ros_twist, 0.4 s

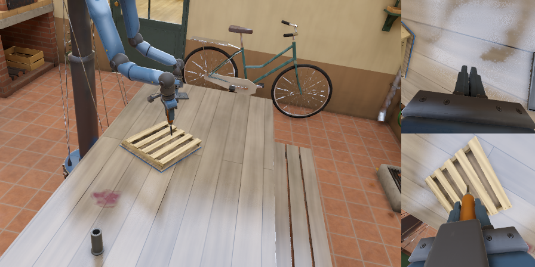R 537 -389 233, 7 26 -96, 63 -76 -16, 30. L 451 128 69, 4 -42 -91, 0 91 -42, 7. Base. Camera 837 -1807 1065, -8 84 -54, 98 16 12

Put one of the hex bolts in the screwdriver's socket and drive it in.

right_twist: {linear: {x: 0.038, y: -0.231, z: 0.002}, angular: {x: -0.38, y: 0.04, z: 0.18}}
right_gripper: {position: 0.001}
left_twist: {linear: {x: -0.011, y: 0.100, z: -0.005}, angular: {x: 0.17, y: -0.43, z: -1.03}}
left_gripper: {position: 0.009}
cmd_vel: {linear: {x: 0.000, y: 0.000}, angular: {z: 0.000}}
